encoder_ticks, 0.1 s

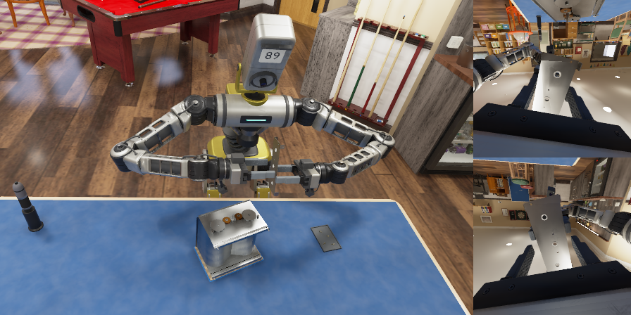R joints 61 55 -56 121 -35 34 -75, 375 -17 1118, 0 100 0, -97 0 -26, 73. L joints 77 58 -80 119 -12 29 -99, 380 15 1096, 0 -100 0, 97 0 26, 60. Torso joints 368. Base. Camera 1084 -290 1759, -75 18 -63, 15 98 11
2744,2671,1406,3421,1649,2434,1192,73,2922,2705,1142,3406,1915,2380,918,60,368,0,0,2048

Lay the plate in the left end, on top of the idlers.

2766,2658,1394,3427,1633,2415,1214,73,2921,2705,1142,3406,1916,2380,918,50,368,0,0,2048
